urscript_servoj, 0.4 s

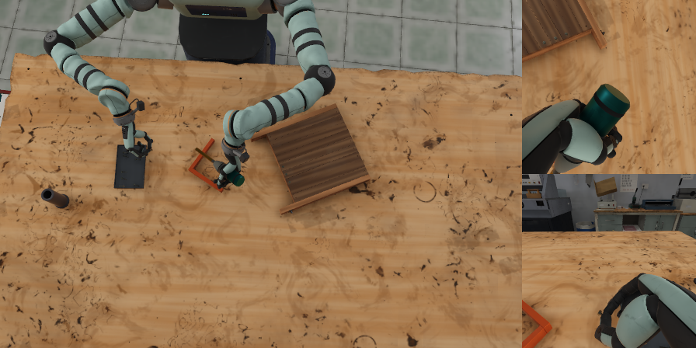R joints 67 73 -34 116 80 -72 117, 623 -180 97, 16 66 -74, 92 -36 -12, 0, tips 15 33 90, 16 43 91, 6 36 58. L joints 108 46 -59 79 -134 89 -19, 738 46 180, 71 -62 -33, 6 -42 90, 0, tips 15 -44 99, 20 -45 104, 4 -34 100. Torso joints 83. Base. Camera 1035 175 1466, -25 -1 -97, -5 100 1
servoj([1.1750, 1.2794, -0.5918, 2.0323, 1.3908, -1.2517, 2.0468]) # right
rq_move(255) # right
set_thumb([0.015, 0.033, 0.090]) # right
set_index([0.016, 0.043, 0.091]) # right
set_middle([0.006, 0.036, 0.058]) # right
servoj([1.8804, 0.8061, -1.0369, 1.3871, -2.3465, 1.5480, -0.3365]) # left
rq_move(255) # left
set_thumb([0.015, -0.044, 0.099]) # left
set_index([0.020, -0.045, 0.104]) # left
set_middle([0.004, -0.034, 0.100]) # left
set_torso([0.083])
set_base([0.000, 0.000, 0.0000])

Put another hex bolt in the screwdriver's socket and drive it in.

servoj([1.1824, 1.2876, -0.5867, 2.0398, 1.4006, -1.2579, 2.0523]) # right
set_thumb([0.015, 0.034, 0.090]) # right
set_index([0.016, 0.041, 0.090]) # right
set_middle([0.005, 0.036, 0.058]) # right
servoj([1.8982, 0.6851, -1.0441, 1.3323, -2.4459, 1.6717, -0.0479]) # left
set_thumb([0.025, -0.060, 0.089]) # left
set_index([0.016, -0.025, 0.094]) # left
set_middle([0.004, -0.033, 0.099]) # left
set_torso([0.081])
